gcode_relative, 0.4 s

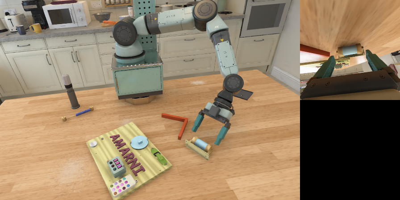R 443 225 54, 39 -57 -72, 83 56 0, 94. Camera 945 -31 575, -84 8 -54, 13 99 -7

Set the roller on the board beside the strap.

G91 G1 X0.9 Y-0.7 Z-3.0
